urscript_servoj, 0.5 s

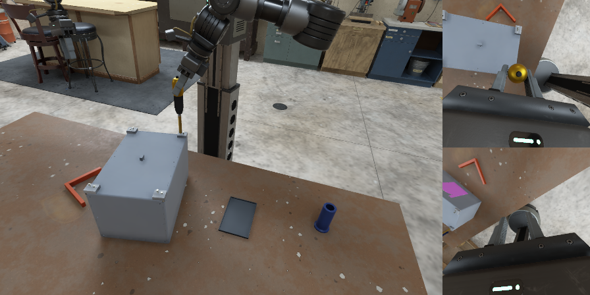R joints 109 59 -109 119 -69 8 -17, 469 -333 358, 11 21 -97, -19 -96 -23, 39. L joints 81 50 -73 124 -74 -1 95, 476 194 362, 18 -44 -88, -93 -37 0, 34. Torso joints 872. Base. Camera 1058 660 678, -72 -38 -58, -50 87 5
servoj([1.9016, 1.0228, -1.9015, 2.0826, -1.2114, 0.1373, -0.2949]) # right
rq_move(164) # right
servoj([1.4178, 0.8662, -1.2706, 2.1701, -1.2915, -0.0260, 1.6648]) # left
rq_move(176) # left
set_torso([0.872])
set_base([0.000, 0.000, 0.0000])

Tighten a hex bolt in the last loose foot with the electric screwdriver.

servoj([1.9016, 1.0209, -1.9015, 2.0798, -1.2117, 0.1387, -0.2957]) # right
servoj([1.4064, 0.8684, -1.2737, 2.1672, -1.2849, -0.0309, 1.6575]) # left
rq_move(255) # left
set_base([0.000, 0.000, 0.0001])
